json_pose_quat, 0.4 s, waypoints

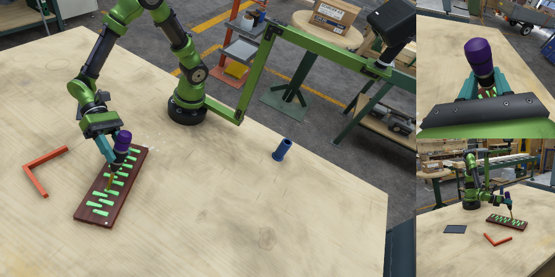R 415 49 921, 29 88 -37, 91 -14 39, 37. Camera 654 378 1460, -62 -24 -74, -53 83 18
{"arm": {"position": [0.415, 0.049, 0.921], "rotation": [0.223, -0.553, -0.617, -0.514], "gripper": 0.037}}

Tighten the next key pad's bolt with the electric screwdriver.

{"arm": {"position": [0.428, 0.041, 0.933], "rotation": [0.260, -0.594, -0.598, -0.472], "gripper": 0.000}}
